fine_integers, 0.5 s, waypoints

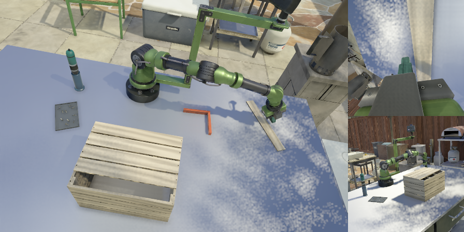R 61 663 29, -17 40 -90, 36 -82 -44, 0. Camera 820 168 840, -64 1 -77, -13 98 12
6089,66296,2945,-26388,-5580,1246,0

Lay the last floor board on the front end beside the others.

6197,66098,1543,-26386,-5574,1247,41
